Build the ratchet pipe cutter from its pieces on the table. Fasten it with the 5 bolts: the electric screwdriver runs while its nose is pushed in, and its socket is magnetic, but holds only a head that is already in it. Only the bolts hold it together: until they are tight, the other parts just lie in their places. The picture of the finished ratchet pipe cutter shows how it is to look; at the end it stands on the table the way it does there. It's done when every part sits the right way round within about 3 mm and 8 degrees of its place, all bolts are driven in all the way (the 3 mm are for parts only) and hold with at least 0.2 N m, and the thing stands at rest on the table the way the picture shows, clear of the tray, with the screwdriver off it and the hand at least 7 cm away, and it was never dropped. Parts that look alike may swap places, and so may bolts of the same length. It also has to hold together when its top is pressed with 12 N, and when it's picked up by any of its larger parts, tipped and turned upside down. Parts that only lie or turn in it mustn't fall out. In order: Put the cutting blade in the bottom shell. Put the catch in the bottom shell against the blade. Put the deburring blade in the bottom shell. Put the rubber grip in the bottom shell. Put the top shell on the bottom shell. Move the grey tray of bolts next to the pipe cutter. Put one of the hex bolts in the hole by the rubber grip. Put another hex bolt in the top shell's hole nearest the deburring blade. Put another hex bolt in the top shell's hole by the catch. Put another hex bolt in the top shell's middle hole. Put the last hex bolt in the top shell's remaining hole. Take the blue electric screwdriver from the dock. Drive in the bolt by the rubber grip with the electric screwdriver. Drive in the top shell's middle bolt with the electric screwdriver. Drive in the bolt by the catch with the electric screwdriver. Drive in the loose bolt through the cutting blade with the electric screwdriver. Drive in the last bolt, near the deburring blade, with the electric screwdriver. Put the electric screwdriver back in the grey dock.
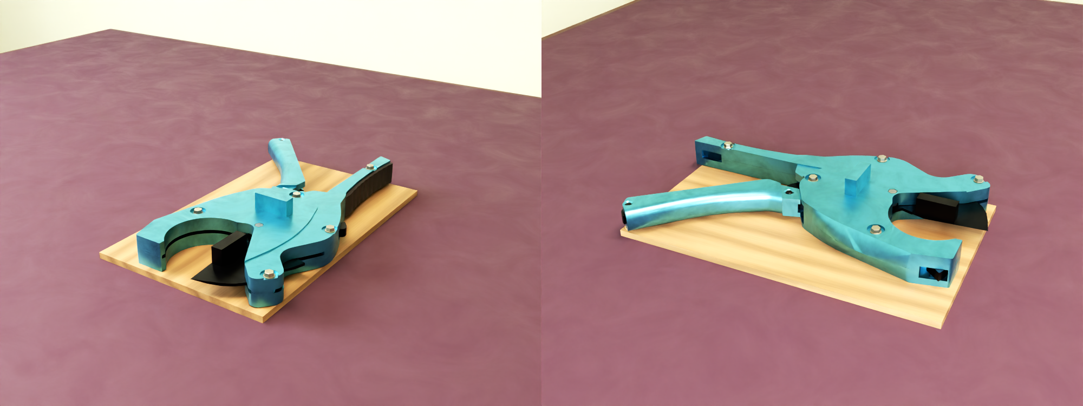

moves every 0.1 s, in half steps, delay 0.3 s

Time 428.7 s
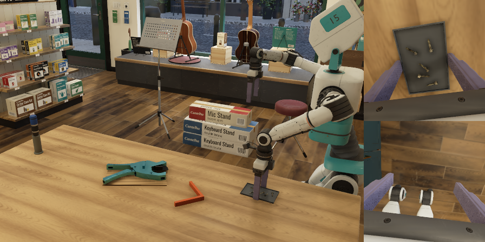C522 R605663738500600500546500589128e666611779 L588719577500600500549500587096e643609549

hold
hold
hold
hold
hold
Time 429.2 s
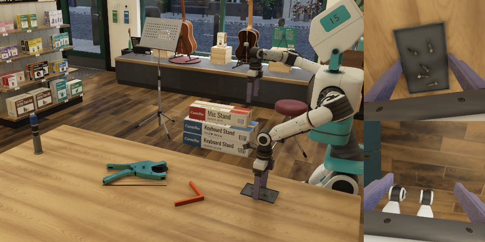C522 R605663738500600500546500589128e666611779 L588719577500600500549500587096e643609549

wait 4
L500498500
R500492500 L500492500
R500476500e500476500 L500476500e500478500
R500460500e500458500 L500456500e500458500
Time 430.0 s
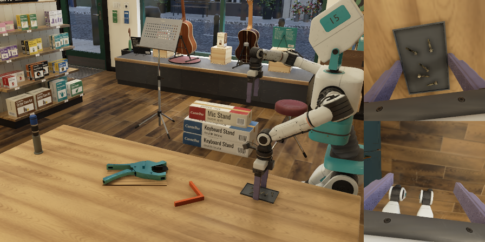C522 R605663738500600500546500589128e666611779 L588719577500600500549500587096e644609549

R502450501e499448502 L498436499e500444500
R502446501e499444502 L500432500e501440498
R502442501e499440502 L499432502e501438498
R502442501e499440504 L501436503e499438497
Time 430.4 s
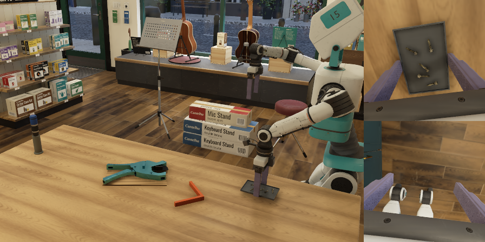C522 R605656738500600500546500589128e666606779 L588713577500600500549500587096e644604549

R500446500e497444503 L500440500e497442495
R500456500e496454505 L500448500e497452495
R502468501e496466505 L500462500e496466492
R502484501 L500478500
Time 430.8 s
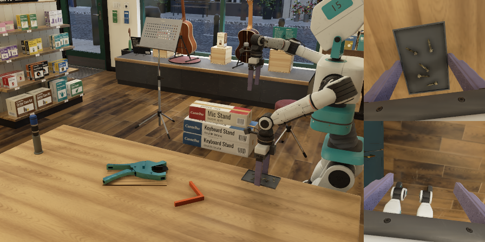C522 R605644738500600500546500589128e666594779 L588700577500600500549500587096e644592550

hold
hold
hold
hold
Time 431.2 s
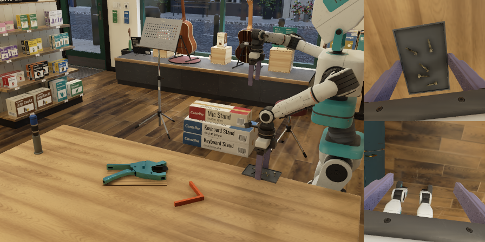C522 R605638738500600500546500589128e666586779 L588694577500600500549500587096e644584550

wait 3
L502494501
hold
hold
L500494500500502500500
L500496500500508500500
L500498500500518500500
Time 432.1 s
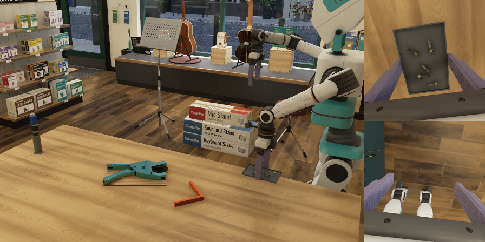C522 R605638738500600500546500589128e666587779 L588694577500600500549500587096e644584550

L500500500500534500500
L498502499500548500500
L498506499500558500500
L498506499500564500500
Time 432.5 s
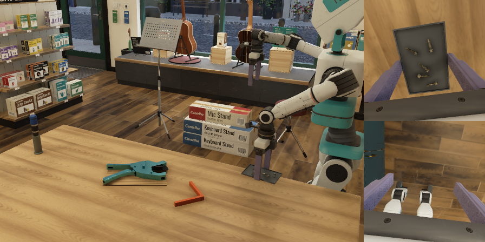C522 R605638738500600500546500589128e666587779 L588695577500600500557500582096e644585550

L498506499500566500500
L498506499500566500500
L498506499500566500500
L498506499500566500500
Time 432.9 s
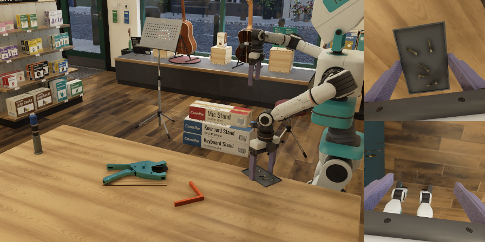C522 R605638738500600500546500589128e666587779 L588697577500600500588500548096e643586550

L498506499500566500500
L500506500500566500500
L499508497499566502500
L499508497499564502500
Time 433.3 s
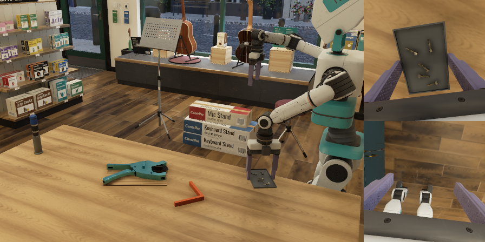C522 R605638738500600500546500589128e666587779 L587700576500600500600500500096e641588550

L498506499498558499500
L497504501498550499500
L499500502500534500500
L500496500500520500500
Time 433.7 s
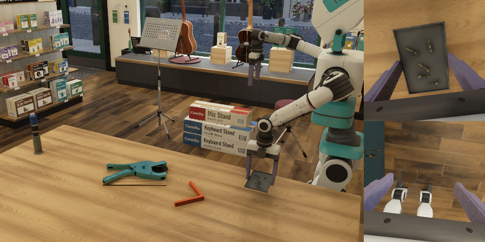C522 R605638738500600500546500589128e666587779 L587703576500600500588500452096e640589550

hold
L500494500500502500500
hold
hold
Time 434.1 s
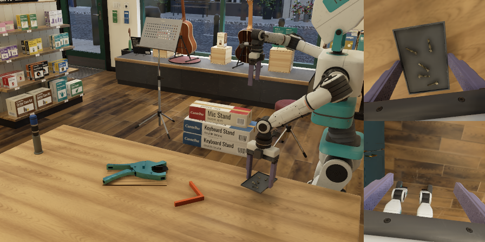C522 R605638738500600500546500589128e666587779 L586704576500600500574500433096e639590550

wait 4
L502494501500502500500 B502500500
B506500500
B512500500
B518500500
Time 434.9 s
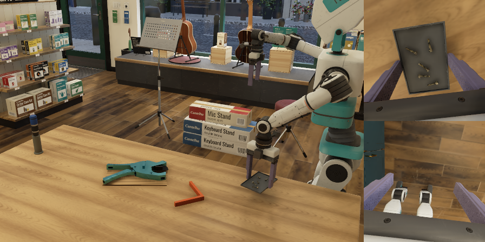C522 R605638738500600500546500589128e666587779 L586704576500600500574500433096e639590550

B525500500
B530500500
B536500500
B541500500
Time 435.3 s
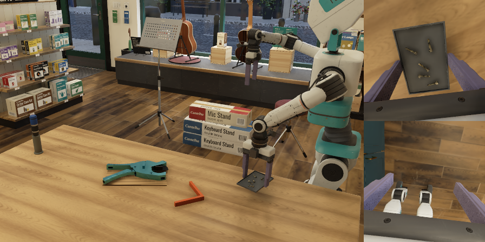C522 R600638740500600500546500589128e662587781 L581704579500600500574500432096e635590552

B546500500
B550500501
B554500501
B558500500
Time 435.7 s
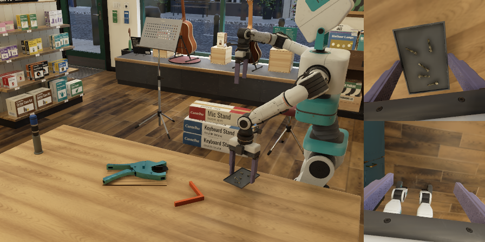C522 R585638748500600500546500589128e648587788 L567704586500600500574500432096e621590559

B562500500
B565500500
B568500500
B570500500
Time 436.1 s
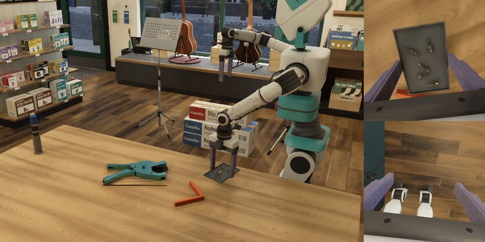C522 R563638759500600500546500589128e627587798 L545704597500600500574500432096e601590569

B571500501
B572500501
L500492500 B573500500
B574500500
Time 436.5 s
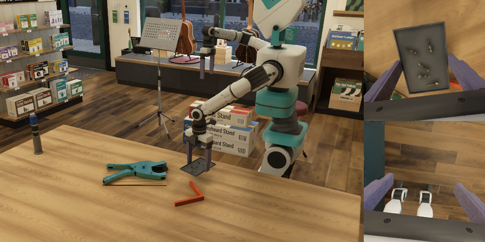C522 R536638772500600500546500589128e601587812 L518704610500600500574500433096e574590583

B573500500
B572500500
B571500500
B569500501
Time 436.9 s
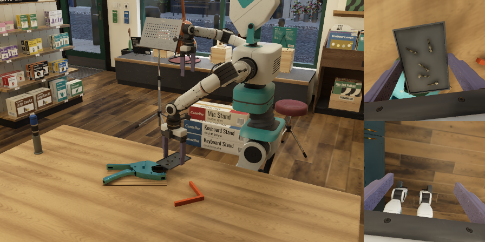C522 R507638786500600500546500589128e572587826 L489704625500600500574500433096e546590597

R500500500 L503494499 B566500501
L503494499 B563500500
R502500501 L502494501 B560500500
R501500503 B557500500
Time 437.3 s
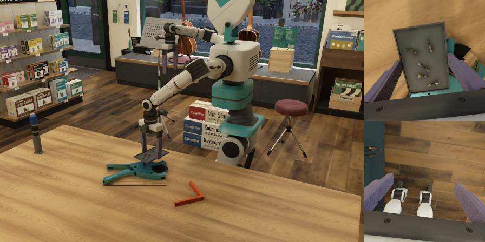C522 R480638800500600500545500589128e544587840 L462704638500600500574500433096e518590611

B553500500
B548500500
B543500501
B538500501
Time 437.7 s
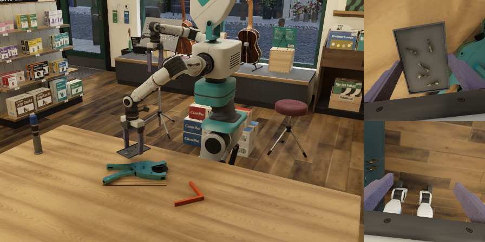C522 R457638812500600500545500589128e520587852 L439704650500600500574500433096e495590623

B532500500
B527500500
B521500500
B515500500
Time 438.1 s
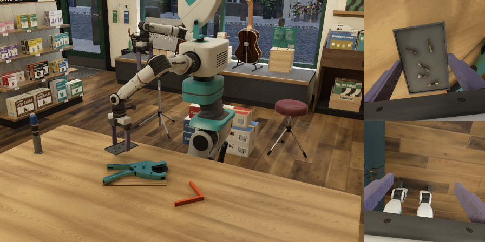C522 R440638820500600500545500589128e503587860 L423704658500600500574500433096e478590631

B509500500
hold
hold
hold
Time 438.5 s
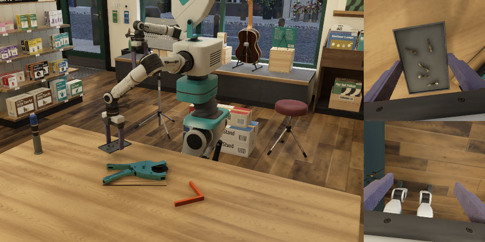C522 R433638823500600500545500589128e494587865 L415704661501600500574500433096e469590635

hold
hold
hold
hold
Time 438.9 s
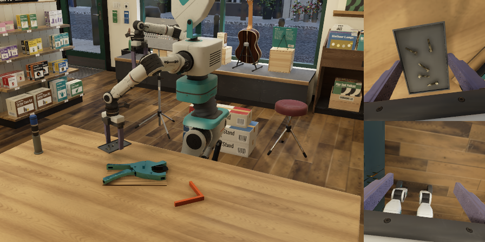C522 R433638823500600500545500589128e493587865 L415704661500600500574500433096e468590636

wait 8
L501500498
L501508496
L499524491
L495536488
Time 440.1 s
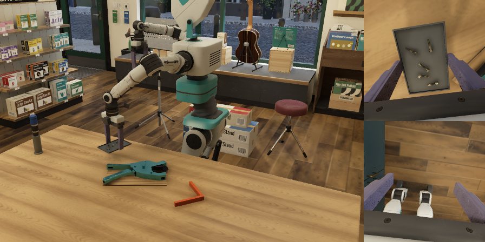C522 R433638824500600500545500589128e493587865 L415704662500600500574500433096e468590636

L495540490
L494538492
L497528495
L498514499
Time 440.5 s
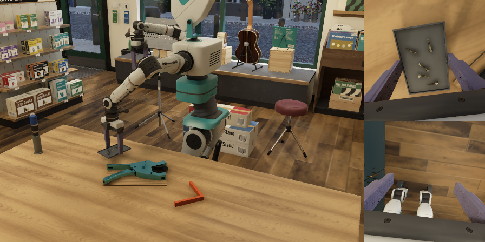C522 R433638823500600500545500589128e493587865 L415712659500600500574500433096e466593636

L499504502
L499498502
L500496500
hold
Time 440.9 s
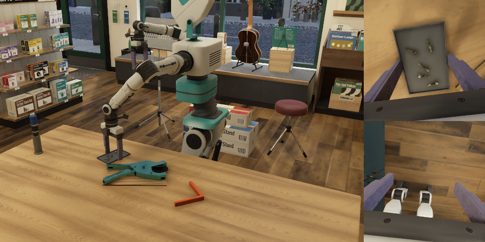C522 R433638823500600500545500589128e493587865 L414718659500600500574500433096e463598637

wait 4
L500500500500500500514
L500498500500500500512
hold
hold
hold
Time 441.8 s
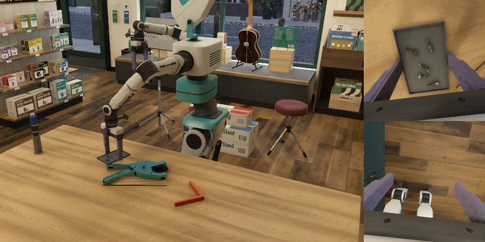C522 R433638824500600500545500589128e493587865 L414719659500600500574500433096e463599637

hold
L502500501
L502492501
L502482501
L500468500
